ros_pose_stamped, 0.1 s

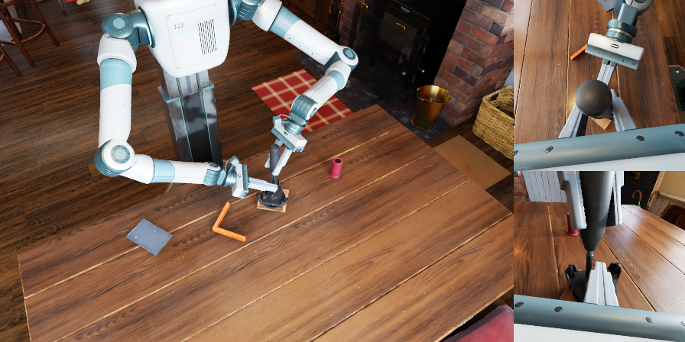R 555 75 92, 39 82 -42, 90 -43 0, 0. L 538 78 190, 5 -49 -87, -100 -9 -1, 37. Base. Camera 1318 -409 1220, -58 31 -75, 49 87 -2
right_pose: {position: {x: 0.5548, y: 0.0750, z: 0.0920}, orientation: {x: -0.712, y: -0.451, z: -0.454, w: 0.290}}
right_gripper: {position: 0.0000}
left_pose: {position: {x: 0.5384, y: 0.0776, z: 0.1898}, orientation: {x: 0.713, y: -0.653, z: 0.191, w: 0.171}}
left_gripper: {position: 0.0368}
base: {forward: 0.0000, left: 0.0000, turn_left: 0.000}

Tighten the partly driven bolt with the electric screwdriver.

right_pose: {position: {x: 0.5539, y: 0.0741, z: 0.0880}, orientation: {x: -0.714, y: -0.452, z: -0.450, w: 0.289}}
left_pose: {position: {x: 0.5388, y: 0.0778, z: 0.1987}, orientation: {x: 0.713, y: -0.653, z: 0.189, w: 0.172}}
left_gripper: {position: 0.0000}
base: {forward: 0.0000, left: -0.0001, turn_left: 0.000}
